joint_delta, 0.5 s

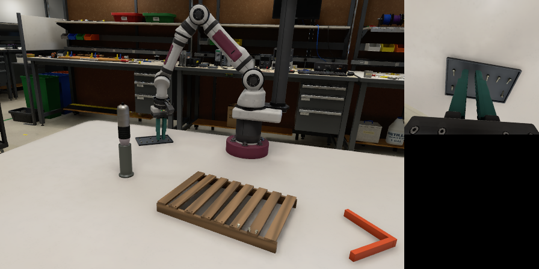R joints 81 38 118 -23 25 66, 32 -364 26, -9 -8 -99, 68 -73 -1, 12. Camera 1126 136 428, -91 -27 -31, -29 96 3

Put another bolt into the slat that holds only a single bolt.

R495508480511511503500
